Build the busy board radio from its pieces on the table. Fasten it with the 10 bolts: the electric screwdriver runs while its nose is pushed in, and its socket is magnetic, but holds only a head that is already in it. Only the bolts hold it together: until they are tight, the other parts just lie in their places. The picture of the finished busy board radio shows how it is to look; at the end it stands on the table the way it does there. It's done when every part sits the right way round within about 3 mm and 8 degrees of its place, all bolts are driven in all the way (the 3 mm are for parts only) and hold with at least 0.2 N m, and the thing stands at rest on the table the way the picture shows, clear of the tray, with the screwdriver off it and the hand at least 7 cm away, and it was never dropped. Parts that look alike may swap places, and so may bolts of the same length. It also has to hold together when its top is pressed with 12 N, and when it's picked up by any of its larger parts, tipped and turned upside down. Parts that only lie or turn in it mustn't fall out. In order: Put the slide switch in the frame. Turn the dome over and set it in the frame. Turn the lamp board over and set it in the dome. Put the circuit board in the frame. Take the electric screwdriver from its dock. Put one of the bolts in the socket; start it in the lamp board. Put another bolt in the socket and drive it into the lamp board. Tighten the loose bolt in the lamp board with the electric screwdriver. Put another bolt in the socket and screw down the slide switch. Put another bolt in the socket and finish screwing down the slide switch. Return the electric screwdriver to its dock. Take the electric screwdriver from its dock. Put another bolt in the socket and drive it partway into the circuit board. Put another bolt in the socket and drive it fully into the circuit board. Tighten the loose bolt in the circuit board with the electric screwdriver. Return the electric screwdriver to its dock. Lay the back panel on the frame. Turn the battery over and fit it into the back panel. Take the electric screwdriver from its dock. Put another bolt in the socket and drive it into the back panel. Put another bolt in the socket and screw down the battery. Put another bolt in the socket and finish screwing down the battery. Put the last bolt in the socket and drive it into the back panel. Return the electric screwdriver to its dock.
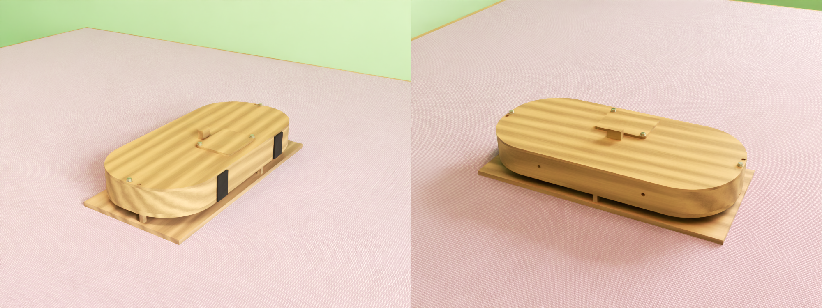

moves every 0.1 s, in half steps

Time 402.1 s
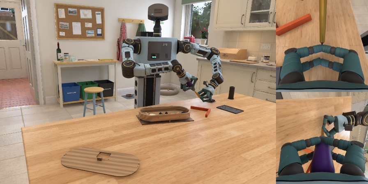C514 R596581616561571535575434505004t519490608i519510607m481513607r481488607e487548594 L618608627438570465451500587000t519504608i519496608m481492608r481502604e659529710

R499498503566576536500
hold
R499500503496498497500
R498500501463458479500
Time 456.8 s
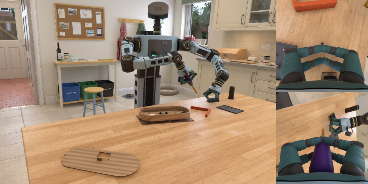C514 R590571611554578533580441509003t519490607i519510607m481511607r481489607e486538591 L630608622451582470431484570000t519504608i519496608m481495609r481506609e658531707

R495518496492478477500m501487490r501512490 L451496523471530509500i500504497
R500518500493484483500m501487490r501512490 L453498522473528508500i500503498m500504497r500495497
R504516503496488489500m501487490r501512490 L458498519474526508500
R507516505496494493500m501487490r501512490 L463500516478522506500
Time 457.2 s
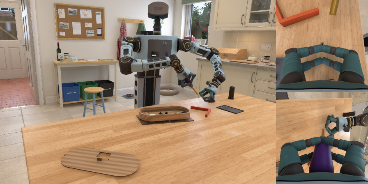C514 R590574611558573535572434519003t519490607i519510607m481511607r481489607e483541592 L622608625442574466444494583000t519504608i519496608m481495609r481506609e658529710

R509512509498496497500i501489491m501487490r501512490 L470500512481516504500m500505497
R507508508i501489491m501487490r501512490 L477500508488512502500m500504497
R504504507i501489491m501487490r501512490 L483500507492508502500
Ri501489491m501487490r501512490 Li500504497m500505497r500494496
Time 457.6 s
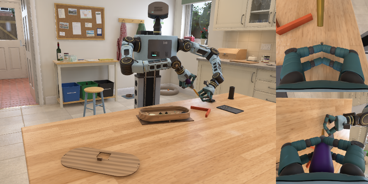C514 R592576612558573536572433520003t519490607i519510607m481511607r481489607e484543593 L619608626438571465450499587000t519504608i519495609m481495609r481506609e658529711

Ri501489491m501487490r501512490 L495500503498502501500m500505496
R498498501i501489491m501487490r501512490 Lt500497498i500505496m500506496r500493495
Ri501489491m501487490r501512490 Li500506496
Ri501489491m501487490r501512490 Lt500496497i500506495m500507495r500492494
Ri501489491m501487490r501512490 Li500507494m500508494
Ri501489491m501487490r501512490 Lr500491493
Ri501489491m501487490r501512490 Lt500495497i500508494m500509494
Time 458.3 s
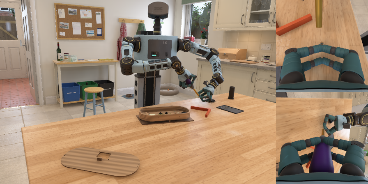C514 R592576612558573536572433520003t519490607i519510607m481511607r481489607e484543593 L619608626438570465450499587000t519504608i519496609m481495609r481506609e658530711

Ri501489491m501487490r501512490 Lt500495496i500509493m500509493r500490492
R499498503i501489491m501487490r501512490 Lm500510493
R501502506i501489491m501487490r501512490 Lt500497498i500506496m500507496r500493495
R506506510i501489491m501487490r501512490 Lt500498499i500504497m500505497r500495496
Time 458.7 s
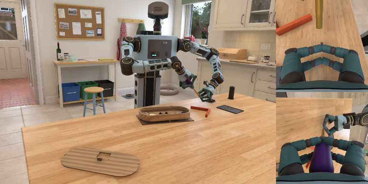C514 R593576612558573536572433520003t519490607i519510607m481511607r481489607e485543593 L618608626438570465450499587000t519504608i519496609m481495609r481506609e658530711

R511514515i501489491m501487490r501512490 Lm500504497r500496497
R514520517i501489491m501487490r501512490 Li500503498r500495497
R514520517i501489491m501487490r501512490 Li500504497
R511516515i501489491m501487490r501512490 Lm500505496r500494496
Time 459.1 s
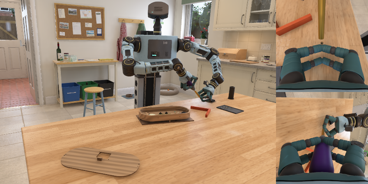C514 R596580615558573536572433520003t519490607i519510607m481511607r481489607e487544594 L619608626438570465450499587000t519504608i519495609m481495609r481506610e658530711

R505508509i501489491m501487490r501512490 L497496504t500497498i500505496m500506496r500493495
R501502506i501489491m501487490r501512490 Li500506495m500507495
Ri501489491m501487490r501512490 Lt500496497r500492494
R498498501494494497500i501489491m501487490r501512490 L498498501i500507495m500508494
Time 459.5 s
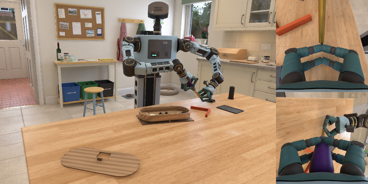C514 R596581615558573536572433520003t519490607i519510607m481511607r481489607e488545595 L618608627438570465450499587000t519504608i519495609m481495609r481506610e658529711

R498500501473470485500i501489491m501487490r501512490 Li500508494r500491493
R498500501453446474500i501489491m501487490r501512490 Lt500495496m500509493
R498498501440432467500i501489491m501487490r501512490 Li500509493r500490492
R498498501443436468500i501489491m501487490r501512490 Lm500510492
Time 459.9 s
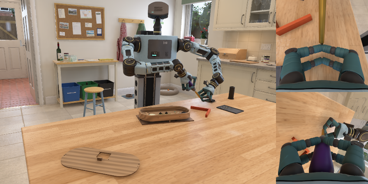C514 R596581615559573534555433550003t519490607i519510607m481511607r481489607e488544594 L619608627438570465450499587000t519504608i519496609m481495609r481506609e658529711

R498498501460456479500i501489491m501487490r501512490 Lt500494495i500510492r500489491
R498498501487486493500i501489491m501487490r501512490 Li500510491m500511491
R497498502527530515500i501489491m501487490r501512490e504500495 Lt500493495i500511491r500488490
R497498504559566531500i501489491m501487490r501512490 Lt500493494i500511490m500512490
